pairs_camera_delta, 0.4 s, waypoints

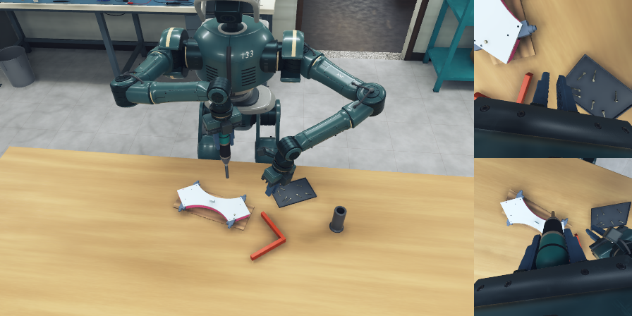R -41 -48 1258, 4 69 72, 93 -29 23, 36. L 119 115 1356, -21 69 69, 75 -34 57, 14. Base. Camera 1123, -4 -70 -72

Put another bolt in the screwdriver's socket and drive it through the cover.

R: position x=-14 y=-43 z=+30 rotation rx=+0.2 ry=-0.6 rz=-0.1 grip=-10 | L: position x=+35 y=-8 z=+26 rotation rx=-0.5 ry=+24.7 rz=+5.4 grip=+3 | base forward=+0 left=+0 turn_left=+0.0
